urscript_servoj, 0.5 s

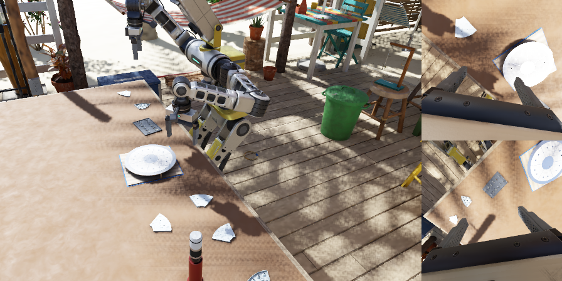R joints 140 18 -106 85 -44 97 -93, 385 -53 384, 1 -1 -100, 43 90 0, 110. L joints 91 82 -75 104 -86 105 -122, 375 426 203, 0 0 -100, 58 -81 0, 103. Torso joints 333. Base. Camera 773 1367 873, -40 -73 -55, -88 46 4
servoj([2.4451, 0.3183, -1.8550, 1.4818, -0.7654, 1.6892, -1.6146]) # right
rq_move(0) # right
servoj([1.5897, 1.4272, -1.3100, 1.8087, -1.4991, 1.8400, -2.1300]) # left
rq_move(16) # left
set_torso([0.333])
set_base([0.000, 0.000, 0.0000])

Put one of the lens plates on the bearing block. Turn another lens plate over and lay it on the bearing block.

servoj([2.4791, 0.5431, -2.0719, 1.8852, -0.8403, 1.4251, -1.1859]) # right
servoj([1.5038, 1.5057, -1.3479, 1.7316, -1.5462, 1.7239, -1.6710]) # left
rq_move(28) # left
set_torso([0.332])
set_base([0.000, 0.000, 0.0001])
